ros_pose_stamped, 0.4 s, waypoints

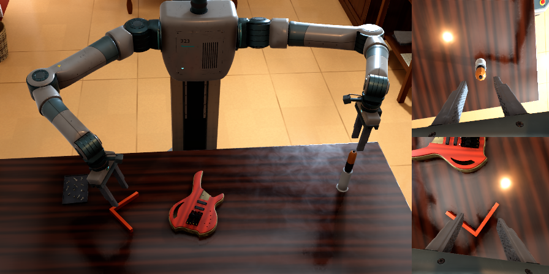R 627 -318 150, 0 29 -96, 91 -40 -12, 71. L 520 564 266, 0 0 -100, -100 2 0, 56. Base. Camera 1805 -134 1547, -72 7 -69, 8 100 3
right_pose: {position: {x: 0.6268, y: -0.3183, z: 0.1501}, orientation: {x: -0.833, y: -0.534, z: -0.079, w: 0.123}}
right_gripper: {position: 0.0705}
left_pose: {position: {x: 0.5202, y: 0.5639, z: 0.2664}, orientation: {x: 0.701, y: -0.713, z: 0.002, w: 0.001}}
left_gripper: {position: 0.0560}
base: {forward: 0.0000, left: 0.0000, turn_left: 0.000}

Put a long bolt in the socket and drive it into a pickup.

right_pose: {position: {x: 0.6266, y: -0.3182, z: 0.1503}, orientation: {x: -0.833, y: -0.534, z: -0.080, w: 0.124}}
left_pose: {position: {x: 0.5193, y: 0.5637, z: 0.1533}, orientation: {x: 0.707, y: -0.707, z: 0.002, w: 0.000}}
base: {forward: 0.0000, left: -0.0001, turn_left: 0.000}
